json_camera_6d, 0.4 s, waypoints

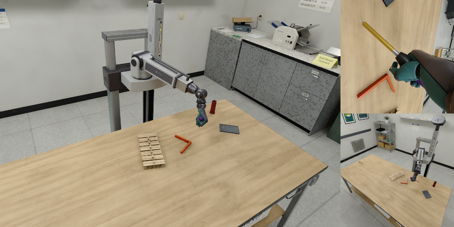R 182 91 1607, -60 79 15, 80 60 -2, 0, tips 36 64 102, 19 31 74, 5 29 74, -8 26 68, -20 28 68. Base. Camera 1815, 6 -83 -55
{"arm": {"position": [0.182, 0.091, 1.607], "rotation": [0.109, -0.108, 0.988, 0.796, 0.605, -0.022], "gripper": 0.000, "thumb": [0.036, 0.064, 0.102], "index": [0.019, 0.031, 0.074], "middle": [0.005, 0.029, 0.074], "ring": [-0.008, 0.026, 0.068], "little": [-0.020, 0.028, 0.068]}, "base": [0.000, 0.000, 0.000]}

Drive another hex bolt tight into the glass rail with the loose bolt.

{"arm": {"position": [0.045, 0.065, 1.572], "rotation": [0.223, 0.127, 0.967, 0.510, 0.830, -0.226], "gripper": 0.000, "thumb": [0.035, 0.066, 0.102], "index": [0.020, 0.030, 0.070], "middle": [0.005, 0.029, 0.074], "ring": [-0.009, 0.027, 0.063], "little": [-0.017, 0.028, 0.053]}, "base": [0.000, 0.000, 0.000]}
